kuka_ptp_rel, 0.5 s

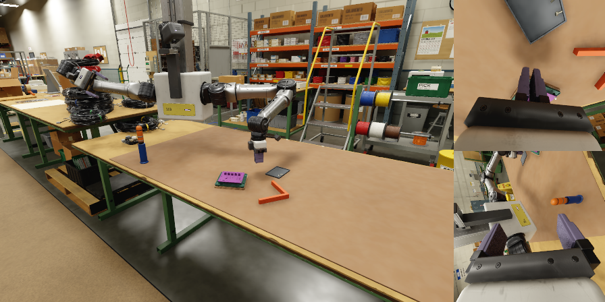R joints 126 77 -104 114 -21 78 6, 365 -280 425, -20 84 -50, 44 -38 -82, 92. L joints 62 100 -84 122 80 -70 -39, 303 519 84, 0 4 -100, 91 42 2, 6. Torso joints 259. Base. Camera 1393 707 537, -89 -29 -35, -30 96 -2

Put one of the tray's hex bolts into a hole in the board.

R: PTP_REL {A1 -0.17, A2 0.07, A3 -0.10, A4 0.14, A5 -0.12, A6 -0.16, A7 -0.20}
L: PTP_REL {A1 5.71, A2 0.73, A3 -6.56, A4 0.80, A5 4.90, A6 12.93, A7 12.27}
L: GRIP(0.1)
SET_torso({t1 2.0})
